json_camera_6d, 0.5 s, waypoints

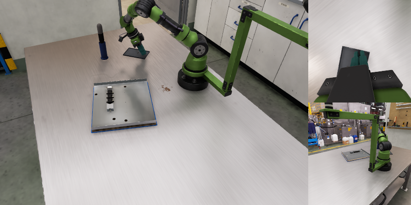R -67 -314 1416, 42 65 63, 6 67 -74, 6. Camera 752, 0 -74 -67
{"arm": {"position": [-0.067, -0.314, 1.416], "rotation": [0.907, -0.346, -0.242, 0.060, 0.674, -0.737], "gripper": 0.006}}

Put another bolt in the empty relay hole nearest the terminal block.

{"arm": {"position": [-0.073, -0.314, 1.425], "rotation": [0.820, -0.572, 0.008, 0.431, 0.609, -0.665], "gripper": 0.011}}
